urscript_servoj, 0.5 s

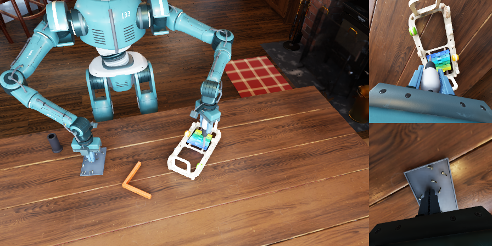R joints 67 39 -100 90 71 -66 -108, 448 -193 15, 0 0 -100, 26 96 0, 2. L joints 76 50 -83 83 82 -85 -40, 522 307 167, 1 -1 -100, -95 -30 0, 34. Torso joints 439. Base. Camera 1309 -23 1074, -66 20 -72, 26 96 2
servoj([1.1702, 0.6805, -1.7517, 1.5631, 1.2367, -1.1443, -1.8925]) # right
rq_move(251) # right
servoj([1.3210, 0.8702, -1.4440, 1.4452, 1.4231, -1.4771, -0.6912]) # left
rq_move(175) # left
set_torso([0.439])
set_base([0.000, 0.000, 0.0000])

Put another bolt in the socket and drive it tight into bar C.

servoj([1.1835, 0.6897, -1.7453, 1.5845, 1.2429, -1.1611, -1.8871]) # right
rq_move(254) # right
servoj([1.3230, 0.8698, -1.4443, 1.4467, 1.4217, -1.4805, -0.6892]) # left
rq_move(255) # left
set_base([0.000, 0.000, -0.0001])
